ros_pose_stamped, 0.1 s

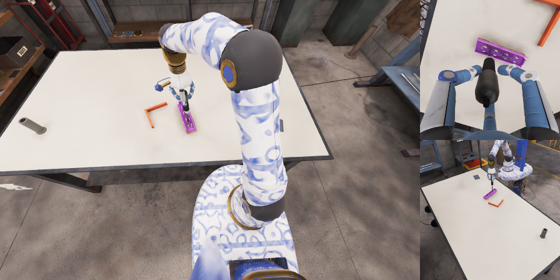R 493 238 195, 1 0 -100, 99 12 1, 34, tips 0 -25 146, 21 12 146, -22 12 147. Base. Camera 5 148 701, 48 -2 -88, -5 -100 0
pose: {position: {x: 0.4935, y: 0.2384, z: 0.1952}, orientation: {x: 0.664, y: 0.748, z: 0.004, w: 0.001}}
gripper: {position: 0.0343}
thumb: {thumb_x: 0.0000, thumb_y: -0.0252, thumb_z: 0.1464}
index: {index_x: 0.0214, index_y: 0.0125, index_z: 0.1464}
middle: {middle_x: -0.0225, middle_y: 0.0123, middle_z: 0.1470}
base: {forward: 0.0000, left: 0.0000, turn_left: 0.000}

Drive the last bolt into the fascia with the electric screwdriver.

pose: {position: {x: 0.4935, y: 0.2385, z: 0.2069}, orientation: {x: 0.664, y: 0.748, z: 0.003, w: 0.001}}
gripper: {position: 0.0364}
thumb: {thumb_x: 0.0000, thumb_y: -0.0261, thumb_z: 0.1463}
index: {index_x: 0.0219, index_y: 0.0131, index_z: 0.1464}
middle: {middle_x: -0.0233, middle_y: 0.0129, middle_z: 0.1470}
